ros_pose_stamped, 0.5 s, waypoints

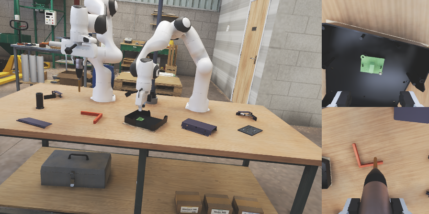R 499 -390 329, 0 0 -100, -24 -97 0, 37. L 429 -39 93, 0 0 -100, -99 16 0, 60. Camera 1781 46 527, -95 2 -30, -1 99 10
right_pose: {position: {x: 0.4993, y: -0.3900, z: 0.3294}, orientation: {x: 0.993, y: -0.119, z: 0.001, w: 0.001}}
right_gripper: {position: 0.0371}
left_pose: {position: {x: 0.4288, y: -0.0388, z: 0.0930}, orientation: {x: 0.646, y: -0.763, z: 0.000, w: 0.001}}
left_gripper: {position: 0.0602}

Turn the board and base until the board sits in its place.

right_pose: {position: {x: 0.4993, y: -0.3900, z: 0.3304}, orientation: {x: 0.993, y: -0.119, z: 0.001, w: 0.001}}
right_gripper: {position: 0.0271}
left_pose: {position: {x: 0.4292, y: -0.0399, z: 0.0959}, orientation: {x: 0.378, y: -0.926, z: 0.000, w: 0.001}}
